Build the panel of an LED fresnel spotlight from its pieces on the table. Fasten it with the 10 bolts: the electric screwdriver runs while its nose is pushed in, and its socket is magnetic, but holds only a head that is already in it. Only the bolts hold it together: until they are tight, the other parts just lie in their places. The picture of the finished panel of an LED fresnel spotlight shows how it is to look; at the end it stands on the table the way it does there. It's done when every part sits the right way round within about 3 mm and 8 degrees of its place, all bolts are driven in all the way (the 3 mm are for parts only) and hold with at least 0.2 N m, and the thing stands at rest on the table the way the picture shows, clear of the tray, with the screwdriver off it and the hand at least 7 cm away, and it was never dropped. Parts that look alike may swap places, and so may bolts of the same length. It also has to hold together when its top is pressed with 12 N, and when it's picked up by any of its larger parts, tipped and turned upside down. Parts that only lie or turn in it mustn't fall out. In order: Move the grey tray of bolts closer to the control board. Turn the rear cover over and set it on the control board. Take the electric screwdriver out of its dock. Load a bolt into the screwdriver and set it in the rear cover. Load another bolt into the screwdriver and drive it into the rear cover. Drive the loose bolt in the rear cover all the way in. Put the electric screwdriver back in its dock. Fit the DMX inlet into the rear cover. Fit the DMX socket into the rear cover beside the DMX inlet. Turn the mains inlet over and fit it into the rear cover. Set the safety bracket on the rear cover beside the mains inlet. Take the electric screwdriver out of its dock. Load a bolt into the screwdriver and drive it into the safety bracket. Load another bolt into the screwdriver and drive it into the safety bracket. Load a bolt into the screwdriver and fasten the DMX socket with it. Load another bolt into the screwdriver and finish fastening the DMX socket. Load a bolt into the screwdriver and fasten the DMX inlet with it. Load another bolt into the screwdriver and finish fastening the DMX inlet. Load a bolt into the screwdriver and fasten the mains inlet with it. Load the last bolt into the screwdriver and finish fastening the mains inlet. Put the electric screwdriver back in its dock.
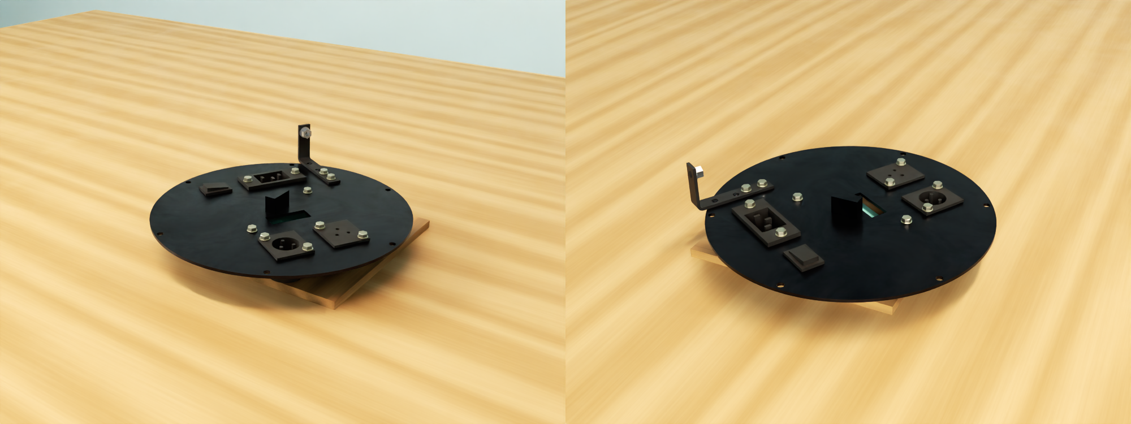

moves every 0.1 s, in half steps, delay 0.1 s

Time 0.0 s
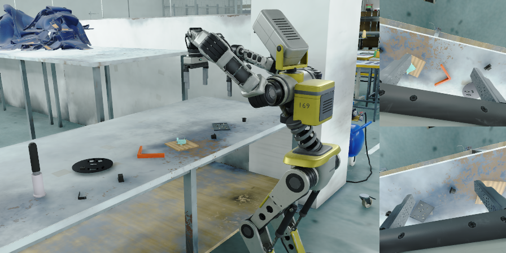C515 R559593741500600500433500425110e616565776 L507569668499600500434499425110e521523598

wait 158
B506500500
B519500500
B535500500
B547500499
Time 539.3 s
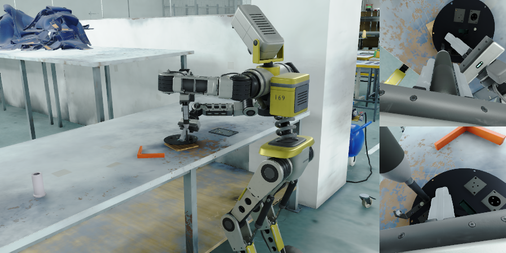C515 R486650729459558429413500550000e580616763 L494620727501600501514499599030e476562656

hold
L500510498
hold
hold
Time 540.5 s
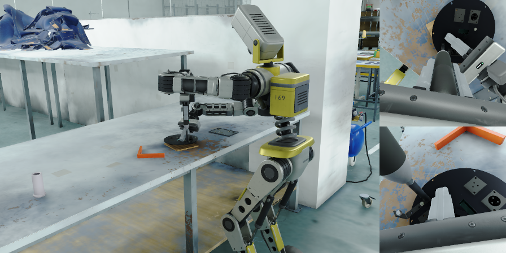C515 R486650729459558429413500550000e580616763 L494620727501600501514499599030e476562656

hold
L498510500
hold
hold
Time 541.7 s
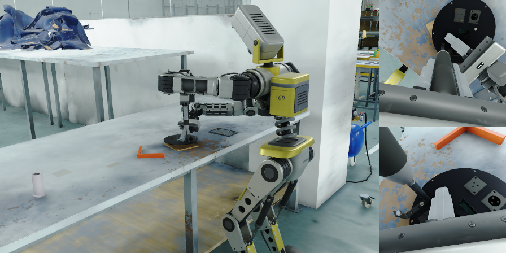C515 R486650729459558429413500550000e580616763 L494621727501600501514499599030e476563656

hold
L500510498
hold
L498510498
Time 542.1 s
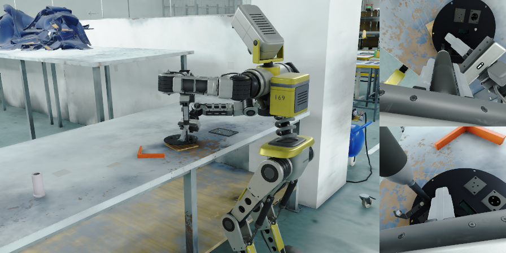C515 R486650729459558429413500550000e580616763 L494621726501600501514499599030e476563656

hold
hold
hold
hold
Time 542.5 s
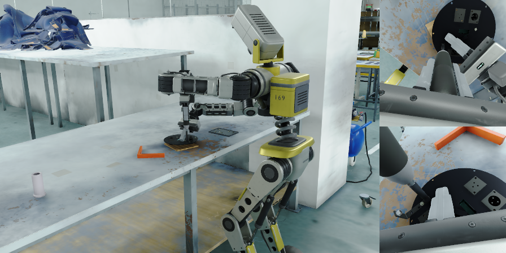C515 R486650729459558429413500550000e580616763 L494621726501600501514499599030e476563656

L500510500
hold
hold
hold
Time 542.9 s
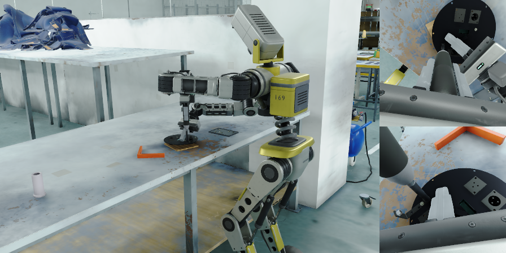C515 R486650729459558429413500550000e580616763 L494621727501600501514499599030e476563656

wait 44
L500506500
L500504500
L500498500
L500492500
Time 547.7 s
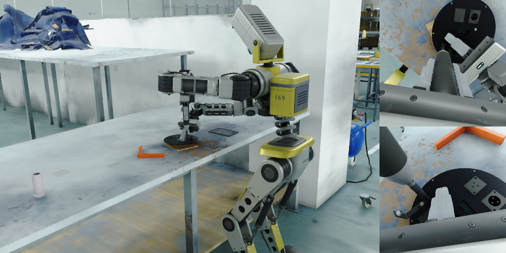C515 R486650729459558429413500550000e580616763 L494621727501600501514499599030e476563656

L500486500
L500480500
L500478500
L500488500
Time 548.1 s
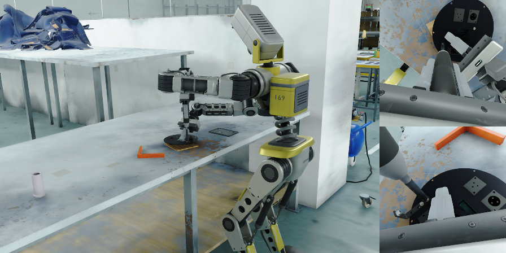C515 R486650729459558429413500550000e580616763 L494617726501600501514499599030e476561656

R502498502 L500494500
R504492502 L500496500
R507478509
R512464518500500500514
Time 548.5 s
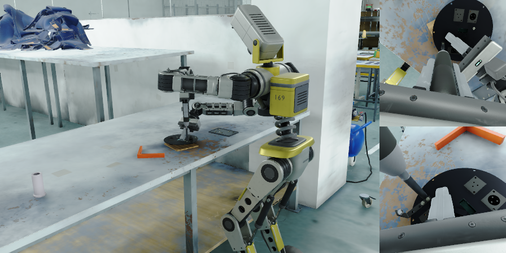C515 R487648730460558429413500550000e581616764 L494617726501600501514499599030e476561656

R521456529497506494510
R532454538494512483500
R539458545492524469500 L500494500
R545464548489536456500 L500486500
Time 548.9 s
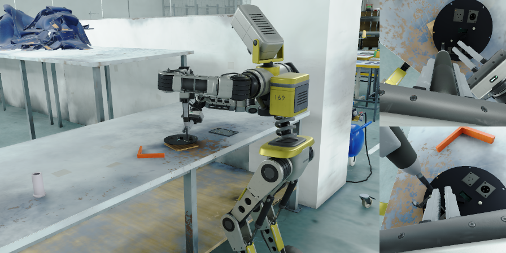C515 R493638738460561431420513558010e587613771 L494616726501600501514499599030e476561656

R551470546486546446500 L500476502
R553474545483556438500 L501468506
R551480542481562435500 L504462515
R550486540483564438500e533488524 L507460525
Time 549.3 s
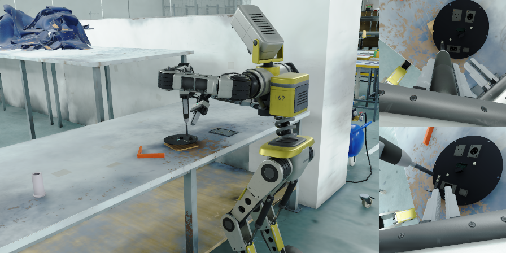C515 R503633747462569439455544578010e593610778 L494611727501600501514499599030e477559656

R549492542485566440500 L517466542
R551496542485570442500 L529474558
R553500545487572444500 L546482574
R553502545486574446500 L558488587
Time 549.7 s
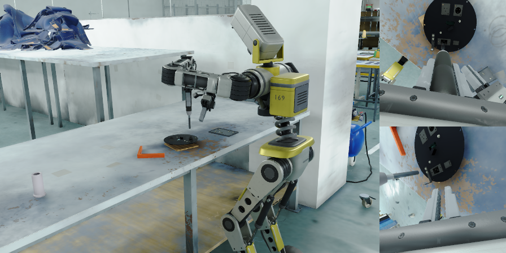C515 R515631758467580450529559575010e604606784 L501604740501600500514499599030e482555670

R553504545488576450500 L564492592
R553508545490576452500 L564496588
R553514543491578455500 L552500571
R551518542493580457500 L537502549
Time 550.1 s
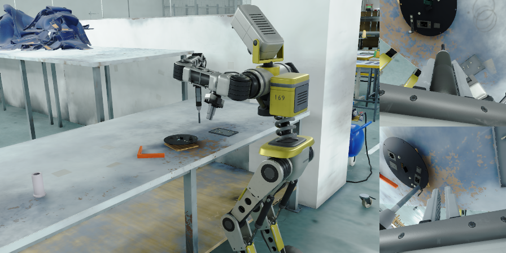C515 R527633767471588462582543537010e612604788 L514603759501600500514500599030e495554689

R551522542493582461500 L519502526
R549524542494584463500e538502501
R551528542496584465500
R551532544498584470500
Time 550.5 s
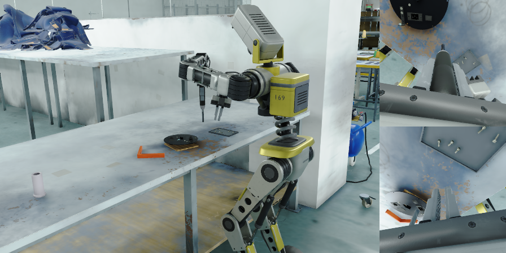C515 R537638776476593473597520485010e619603788 L516604762501600501514499599030e498554692

R553538545497584473500
R552542540499582476500
R542538533500568480500
R531534526502552486500
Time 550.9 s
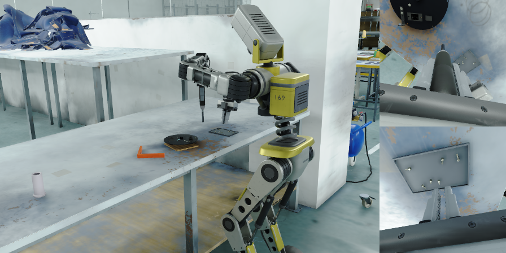C515 R548646785482597485572503431010e628603788 L516604762501600501514499599030e498554692

R520528516501534492500
R511518507500518496500
R504510502
hold
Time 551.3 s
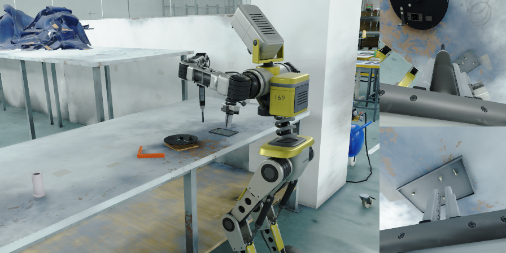C515 R552651788484598490555500416010e632604787 L516604762501600501514499599030e498554692

R500500500
hold
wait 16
R500504500500502500500
R500510502500504500500
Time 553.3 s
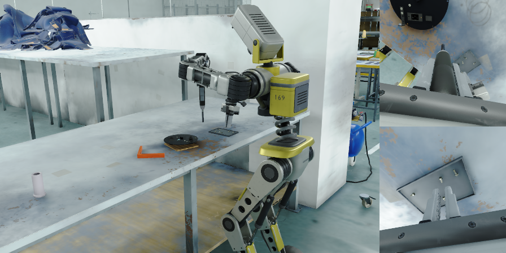C515 R552651788484598490555500417010e632604787 L516604762501600501514499599030e498554692

R500518502500506500500
R500524500500508500500
R500524500500508500500
R500520500
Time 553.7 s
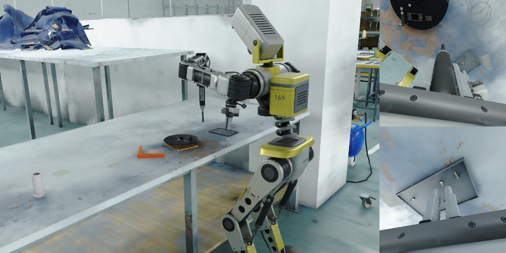C515 R552655788484598490552500414010e632605786 L516604762501600501514499599030e498554692

R500512500
R500506500
hold
R500502498
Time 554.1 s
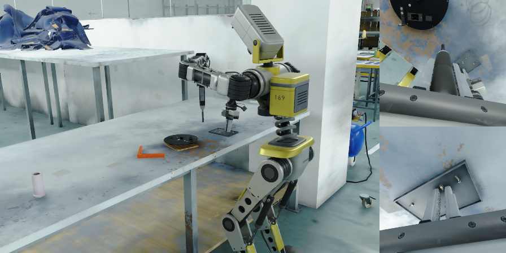C515 R552658788484598490550500413010e632606785 L516604762501600501514499599030e498554692

R500502498500502500490
hold
R500502500500500500500
hold
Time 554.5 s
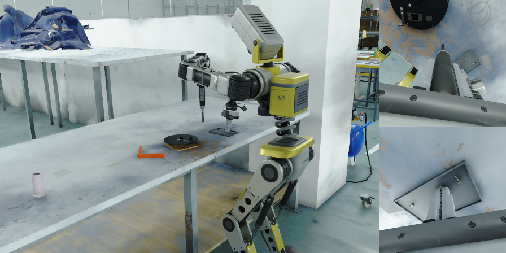C515 R552658788484598491549500413001e632607785 L516604762501600501514499599030e498554692

hold
hold
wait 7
R500498500
R500492500500498500500
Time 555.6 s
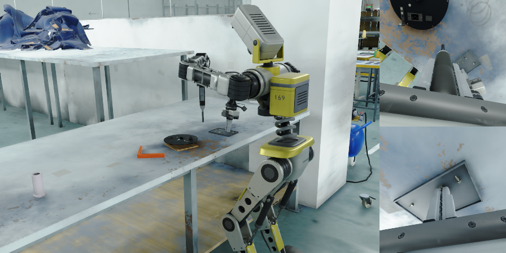C515 R552658788484598491550500413002e632607785 L516604762501600501514499599030e498554692

R498482498500492502500
R495474495499482506500
R489468493499466512500
R481468490500446520500
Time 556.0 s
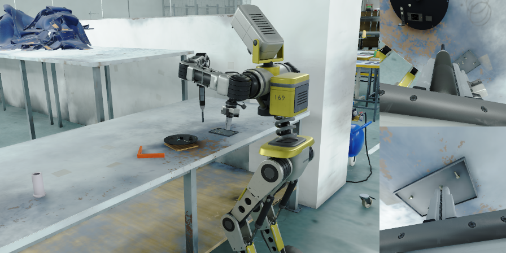C515 R551654787482598489558501419002e633605786 L516604762501600501514499599030e498554692

R476472485501430526500
R474476481504422531500
R472478479506420535500
R472482481509418539500
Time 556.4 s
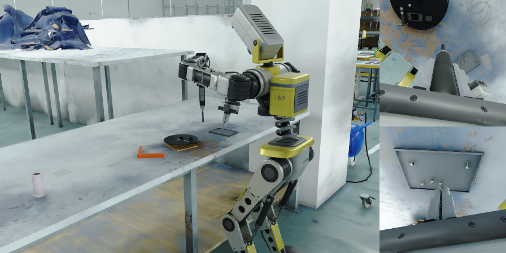C515 R545647783470592476592521466002e633603787 L516604762501600501514499599030e498554692

R472484483511418544500
R474486483515422546500
R472486481516424548500
R472488481520426551500
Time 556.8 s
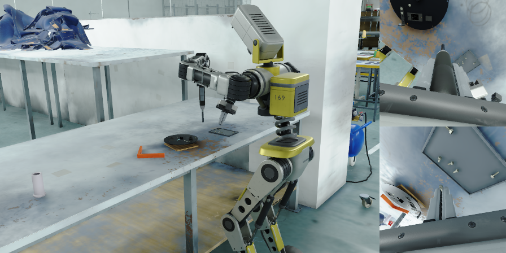C515 R539644779458583463582552525002e632605786 L516604762501600501514499599030e498554692

R472492483522428555500
R474496483523432557500
R474496481525434557500
R474498481529438560500
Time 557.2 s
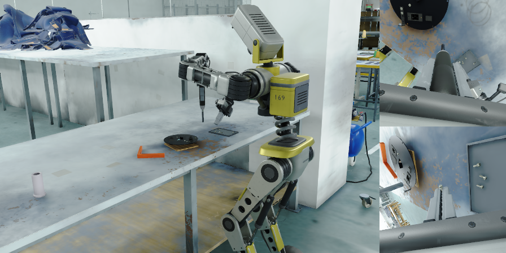C515 R534643776449572453538568562002e632607785 L516604762501600501514499599030e498554692

R474500481531440564500
R474502483532444566500
R472502483534448567500
R474506483534450569500
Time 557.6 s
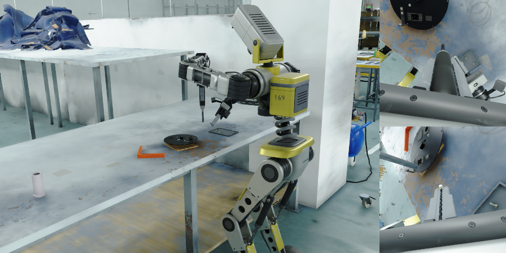C515 R527643771440556442468550581002e628614780 L516604762501600501514499599030e498554692

R474506483534456567500
R471506476531464558500e473534471
R469506474527474547500
R471506472518484532500
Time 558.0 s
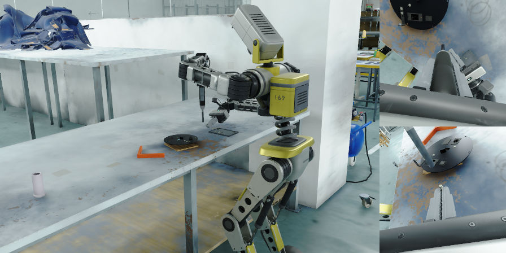C515 R521644766436542436433509573002e623621774 L516604762501600501514499599030e498554692

R477502475510490517500
R482500482
R487500490
R495500495
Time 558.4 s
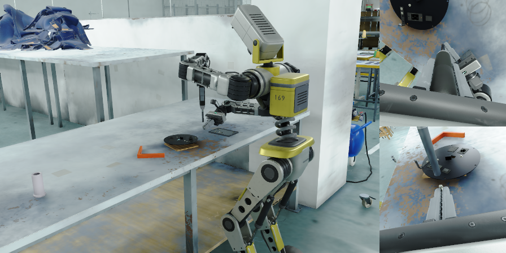C515 R516645762435540435429501571002e619623773 L516604762501600501514499599030e498554692

R498500498500500502500
R500500500
hold
hold
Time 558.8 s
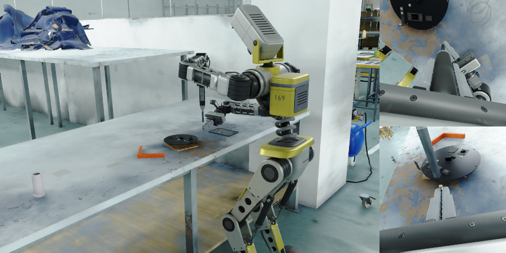C515 R516645762435539435429500571002e619623772 L516604762501600501514499599030e498554692

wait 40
L500500500
L502504502
L502512502
L500518502
L498520502
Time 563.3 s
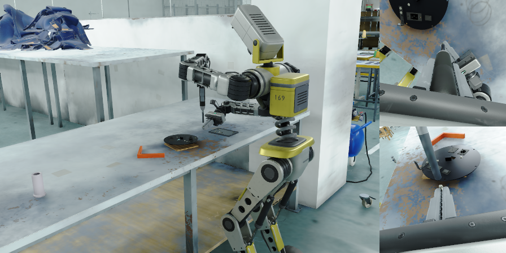C515 R516645762435539435429500571002e619623772 L516606762501600500514499599030e498556692

L498516502
L500510502
L500506500
hold
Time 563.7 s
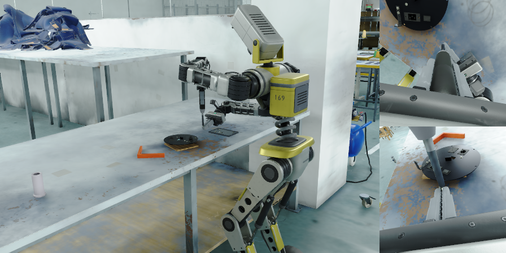C515 R516645762435539435429500571002e619623772 L516609763501600501514499599030e498557692

L500502500
R500496500
hold
hold
hold
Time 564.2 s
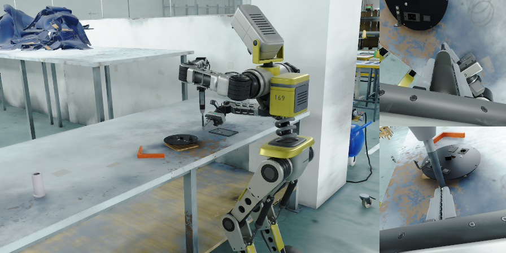C515 R516645762435540435429500571002e619623772 L516609763501600500514499599030e498557692

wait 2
L502502496
L505500495
L505500495
L504502496
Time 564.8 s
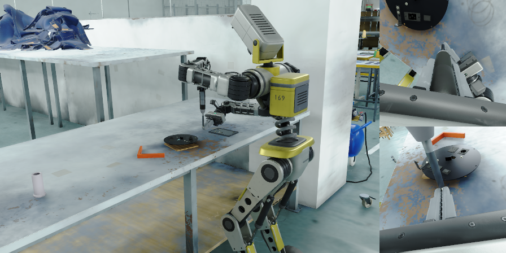C515 R516644762435539435429500570002e619623772 L517609762501600501514499599030e497557692

L500502496
hold
L496502498
L496502500
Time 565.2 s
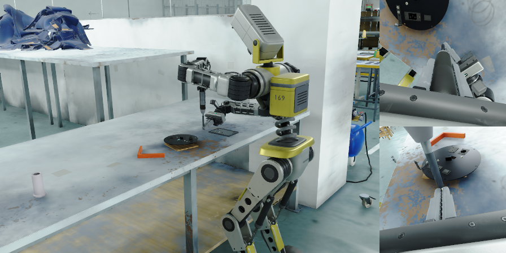C515 R516645762435539435429500570002e619623772 L516609762501600501514498599030e497557691

L496500502
L498500504
L502500504
L504500504
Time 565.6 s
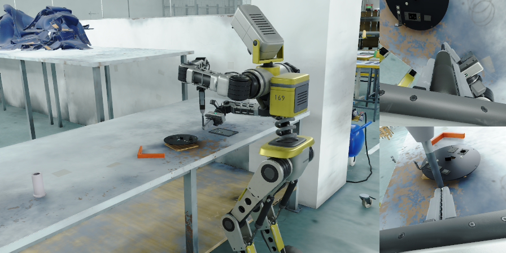C515 R516645762435540435429500571002e619623772 L516610762502600500514499599030e497557692

L504500502
L504500500502512500500
L504502496502554500500
L503502494502594498500
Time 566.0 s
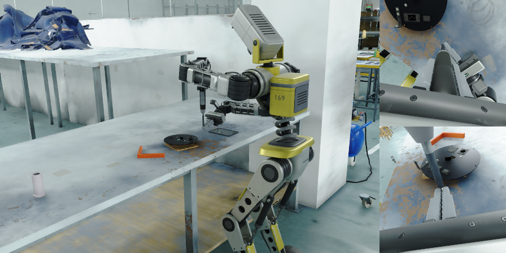C515 R516645762435539435429500571002e619623772 L517610762501600500523500597030e498557692

L500502496500612498500
L498500498498616498500
L498500502498614500500
L498500502500590500500
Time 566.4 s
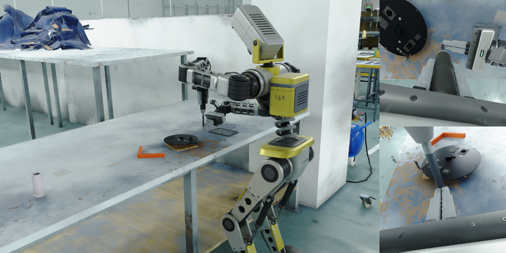C515 R516645762435539435429500570001e619623772 L516610762500600499587500549030e497558692

L498500502500506498500
L500500502500424498500
L502500500500390500500
L502500500502386502500
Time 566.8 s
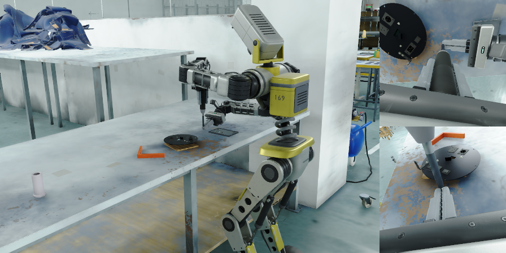C515 R516645762435539435429500571002e619623772 L516610762501600499581500559030e498558693

L500498500502386500500
L498498500500398498500
L500498500500440500500
L500498500500480502500
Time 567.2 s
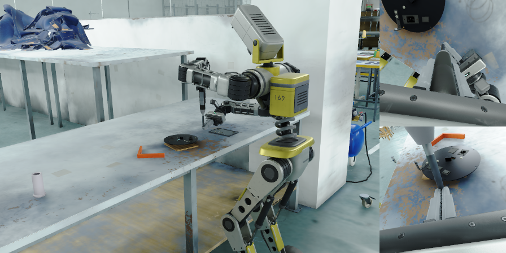C515 R516644762435539435429500571001e619623772 L516610762502600501517499599030e497558692

hold
hold
L500498500
hold
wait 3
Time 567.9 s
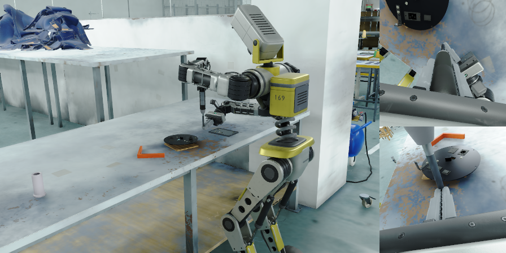C515 R516644762435539435429500571002e619623772 L516610762501600501514499599030e497557692

hold
hold
hold
R500502500500500500514
R500502500500500500512
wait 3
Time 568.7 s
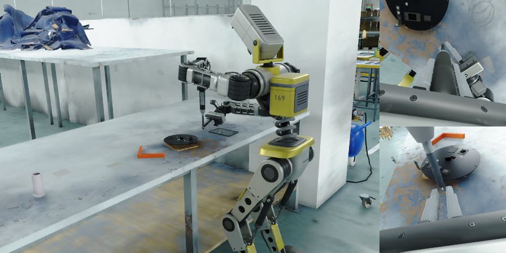C515 R516645762435539435429500571014e619623772 L516610762501600501514499599030e497557692

L498494500
L496488498
R498496498 L487480490
R496494496502500498486 L474476483
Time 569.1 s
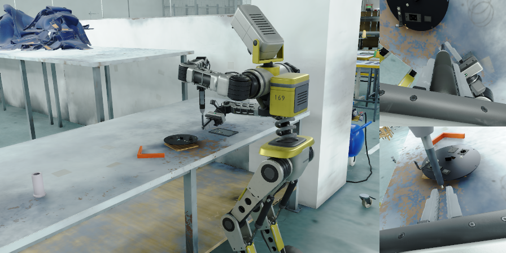C515 R516644762435539435429500571014e619623772 L515608761501600501514499599030e497556691

R488484486502496498500 L455476472
R475472477504494496500 L438476464
R458460463507492495500 L427484457
R445452451509490495500 L423496453
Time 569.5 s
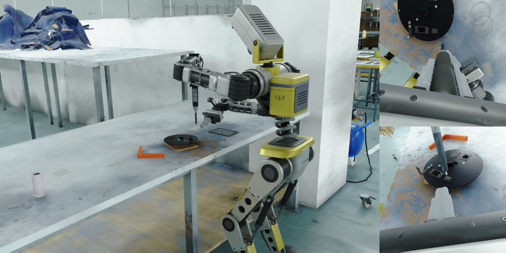C515 R511639757439543434426500568000e614621774 L503603754501600501514499599030e490554683

R438460446509486493500 L421510452
R436476448509486493500 L419520454
R434500448509486493500 L425530457
R432520448509486493500 L432536460
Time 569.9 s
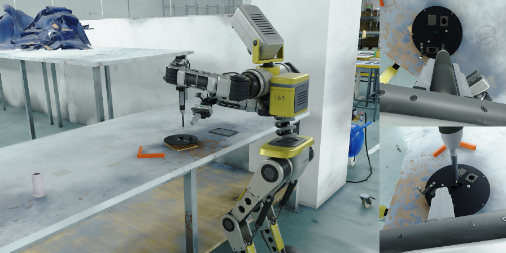C515 R497634746448550431420500560000e596616773 L485608744501600501514499599030e482557671

R436538448509486493500 L447536470
R441552451509488495500 L462530479
R454556460506490497500 L479520487e495504489
R469552472504494496500 L491510495
